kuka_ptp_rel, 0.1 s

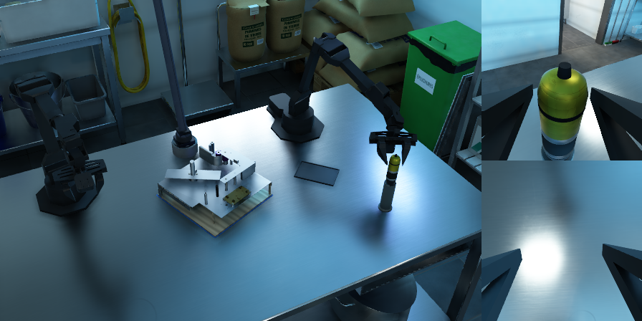R joints 10 -17 113 0 85 10, 323 -425 200, 0 0 -100, 1 100 0, 66. L joints -19 15 102 87 46 72, 603 505 199, 81 -48 -35, -51 -86 0, 47. Camera 1635 -504 1308, -71 32 -63, 42 91 -1

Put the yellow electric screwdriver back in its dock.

L: PTP_REL {A1 0.00, A2 0.00, A3 0.00, A4 0.00, A5 0.00, A6 0.05}
L: GRIP(65.2)
